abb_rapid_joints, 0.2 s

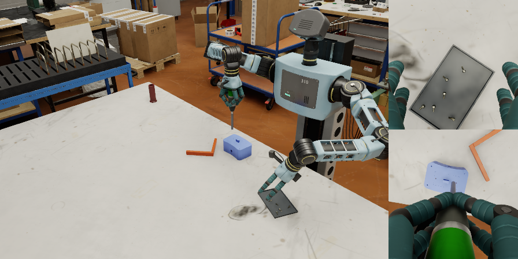R joints 117 42 -89 107 -66 101 -33, 412 -134 261, 2 1 -100, 17 -98 -1, 0, tips 19 -6 126, 19 6 127, -19 13 130, -19 -16 130. L joints 64 55 -61 90 -83 79 -140, 531 216 79, 9 -46 -88, -98 -18 0, 112, tips 18 64 131, 19 -65 131, -19 -65 131, -19 65 131. Torso joints 579. Base. Camera 1352 833 929, -52 -69 -51, -78 63 -6
T_ROB_R: MoveAbsJ [116.7,42.3,-88.9,106.9,-66.0,101.0,-32.7], vmax, fine, tool0;
T_ROB_R: g_MoveTo 0.0;
T_ROB_R: Set_thumb [19.2,-5.7,126.1];
T_ROB_R: Set_index [18.6,5.7,126.7];
T_ROB_R: Set_middle [-18.6,13.5,130.0];
T_ROB_R: Set_ring [-18.6,-16.0,130.0];
T_ROB_L: MoveAbsJ [64.4,55.3,-61.1,90.2,-83.0,78.7,-140.0], vmax, fine, tool0;
T_ROB_L: g_MoveTo 111.7;
T_ROB_L: Set_thumb [18.4,64.2,131.1];
T_ROB_L: Set_index [18.6,-64.9,131.3];
T_ROB_L: Set_middle [-18.6,-64.6,131.3];
T_ROB_L: Set_ring [-18.6,64.6,131.3];
Set_torso [579.3];
Set_base [0.0,0.0,0.0];

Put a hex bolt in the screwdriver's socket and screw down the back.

T_ROB_R: MoveAbsJ [116.7,42.3,-88.8,106.9,-66.0,101.1,-32.8], vmax, fine, tool0;
T_ROB_R: Set_thumb [18.1,9.6,116.6];
T_ROB_R: Set_index [18.6,-21.7,106.6];
T_ROB_R: Set_middle [-18.6,-22.9,104.2];
T_ROB_R: Set_ring [-18.6,22.1,104.0];
T_ROB_L: MoveAbsJ [65.1,54.8,-61.9,90.2,-84.2,78.9,-128.1], vmax, fine, tool0;
T_ROB_L: g_MoveTo 89.9;
T_ROB_L: Set_thumb [18.4,53.1,130.9];
T_ROB_L: Set_index [18.6,-52.9,131.3];
T_ROB_L: Set_middle [-18.6,-52.6,131.2];
T_ROB_L: Set_ring [-18.6,54.0,131.1];
Set_base [0.1,0.0,0.0];
